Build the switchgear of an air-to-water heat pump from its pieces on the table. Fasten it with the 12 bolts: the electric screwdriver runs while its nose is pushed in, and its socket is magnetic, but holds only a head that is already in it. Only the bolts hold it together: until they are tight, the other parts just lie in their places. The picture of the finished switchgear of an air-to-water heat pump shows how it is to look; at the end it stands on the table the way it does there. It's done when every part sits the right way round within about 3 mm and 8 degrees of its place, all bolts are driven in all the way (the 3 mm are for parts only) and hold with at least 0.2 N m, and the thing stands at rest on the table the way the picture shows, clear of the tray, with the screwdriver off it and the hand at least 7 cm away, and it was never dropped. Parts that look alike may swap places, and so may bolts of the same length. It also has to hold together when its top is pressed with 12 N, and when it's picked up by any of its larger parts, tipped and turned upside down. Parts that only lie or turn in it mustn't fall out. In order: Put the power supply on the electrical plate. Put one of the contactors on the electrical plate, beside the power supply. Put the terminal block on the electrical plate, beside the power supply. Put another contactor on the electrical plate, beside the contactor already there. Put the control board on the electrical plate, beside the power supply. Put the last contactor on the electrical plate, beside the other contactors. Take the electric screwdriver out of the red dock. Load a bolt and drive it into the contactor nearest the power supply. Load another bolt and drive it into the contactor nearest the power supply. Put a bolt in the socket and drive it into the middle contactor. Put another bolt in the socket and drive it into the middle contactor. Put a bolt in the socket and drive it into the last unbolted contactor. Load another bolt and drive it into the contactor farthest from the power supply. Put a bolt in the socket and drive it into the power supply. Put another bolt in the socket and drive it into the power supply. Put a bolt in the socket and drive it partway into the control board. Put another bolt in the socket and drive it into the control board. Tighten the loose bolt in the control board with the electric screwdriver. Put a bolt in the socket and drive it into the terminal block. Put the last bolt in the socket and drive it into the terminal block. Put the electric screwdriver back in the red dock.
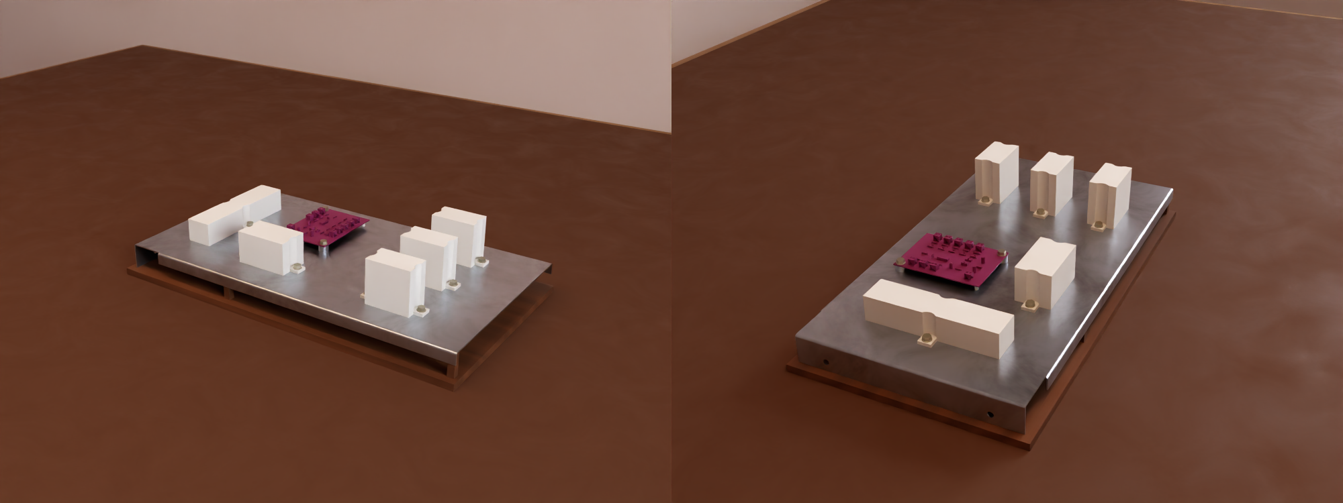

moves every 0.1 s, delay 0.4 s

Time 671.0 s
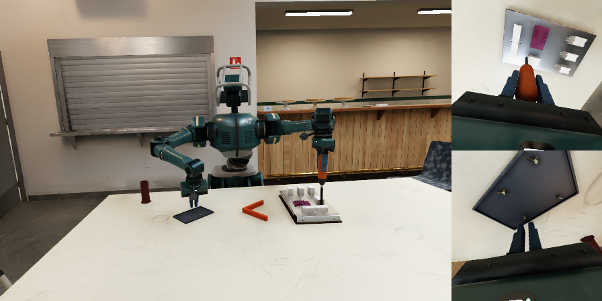C511 R459614526487588545404499473010e419551559 L594571506502600501500499600034e622533575

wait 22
R500501500502496501500
R500502500504491502500 L500503500
R499504500507486503500e517494490 L500506500
R499505500508484503500e521488488 L500509500e502504501
R499505500506488502500 L501509500
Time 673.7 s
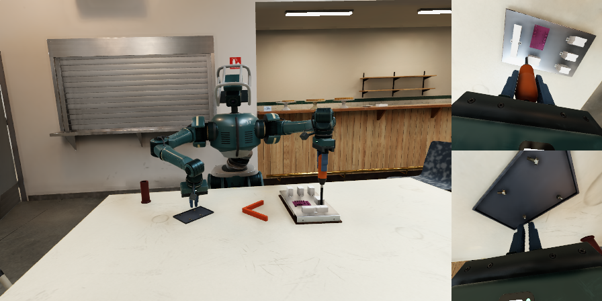C511 R459614526486588545404499473010e419551559 L594571506502600501500499600034e622533575

R500506500503494501500
R499507501
R500503500500499500503
R500501499500500500503
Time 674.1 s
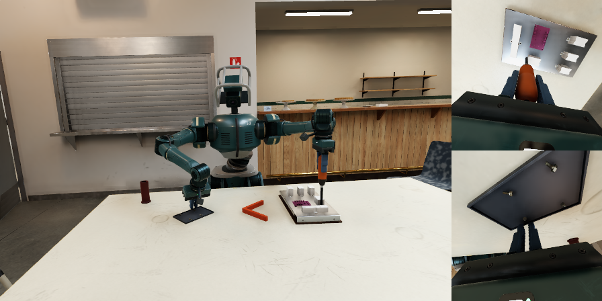C511 R459615526473583549411499454010e426549556 L594572506502600501500499600034e622534575

R501500499500500500495
hold
hold
R500501498496500498500
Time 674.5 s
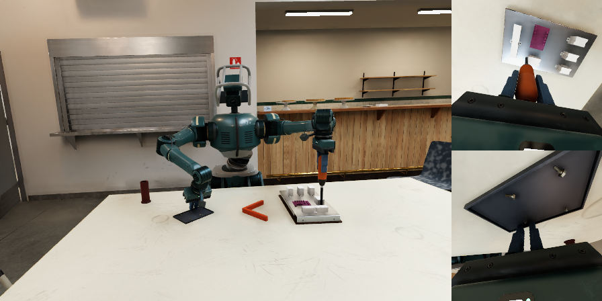C511 R458617527471582550413499451013e428549555 L594572506502600501500499600034e623534575

R501501497490500495500
R502502495485500492500e475490511
R504502494481500489500
R504502494479500488500
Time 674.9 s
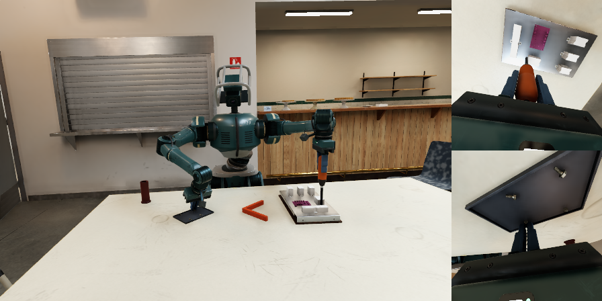C511 R459617527471582549413499451005e428550555 L594572506502600501500499600034e623534575

R503503495478501488500
R502503497480501489500
R501503498485500491500
R501503499491500495500
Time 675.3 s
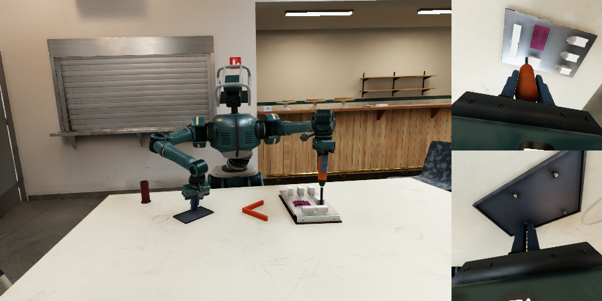C511 R460618525483594528413499451005e418546559 L594572506502600501500499600034e623534575

R501502499496500498495
hold
R500502500
hold
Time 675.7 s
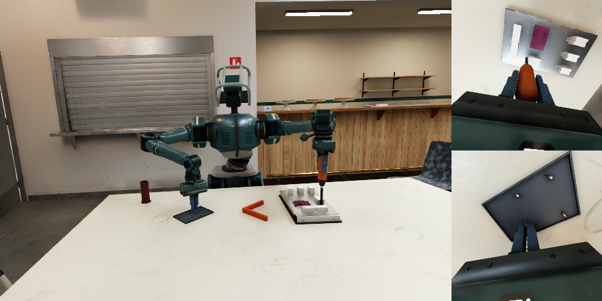C511 R461619523497600503412499452005e405546568 L594572506502600501500499600034e623534575

hold
hold
hold
hold
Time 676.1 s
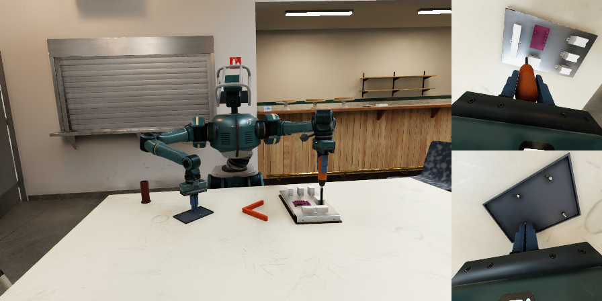C511 R461619523498600501412499452002e404546570 L594572506502600501500499600034e623534575

hold
hold
hold
hold
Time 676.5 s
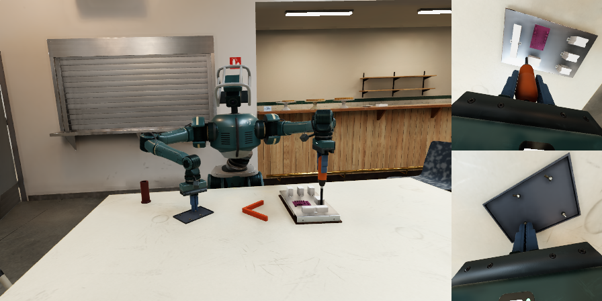C511 R461619523499600501412499452002e404546570 L594572506502600501500499600034e623535575

hold
hold
hold
hold
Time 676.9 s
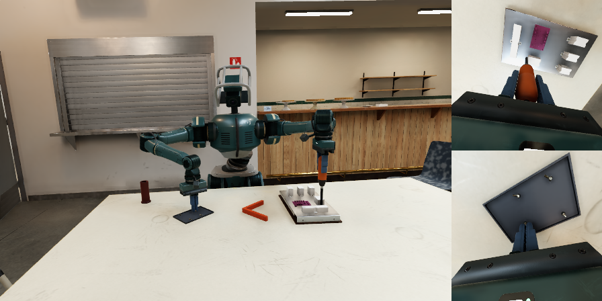C511 R461619523499600501412499452002e404546570 L594572506502600501500499600034e623535575

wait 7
L500502500
L500498500
L500498500
hold
L500499500
hold
hold
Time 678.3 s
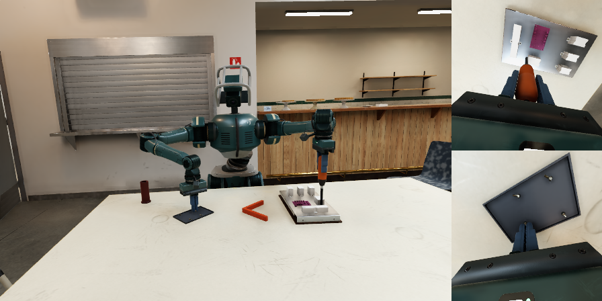C511 R461619523498600501412499452002e404546570 L594572506502600501500499600034e623534575

hold
hold
hold
hold
hold
